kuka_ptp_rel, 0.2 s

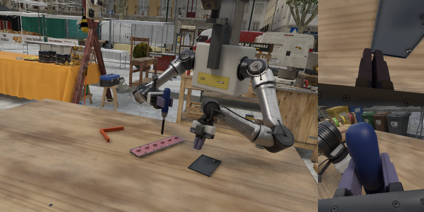R joints 43 28 -54 107 -85 23 -41, 513 40 235, 26 96 1, 96 -26 2, 32. L joints 30 36 -39 119 38 -102 57, 471 208 76, 29 -1 -96, -13 99 -5, 4. Torso joints 294. Base. Camera 1240 689 501, -69 -66 -28, -71 70 9

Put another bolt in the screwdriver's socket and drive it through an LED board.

R: PTP_REL {A1 0.09, A2 -0.18, A3 0.01, A4 -0.21, A5 0.06, A6 0.03, A7 -0.11}
R: GRIP(0.2)
L: PTP_REL {A1 2.69, A2 2.03, A3 -0.69, A4 -3.09, A5 3.96, A6 -2.41, A7 20.43}
L: GRIP(7.0)
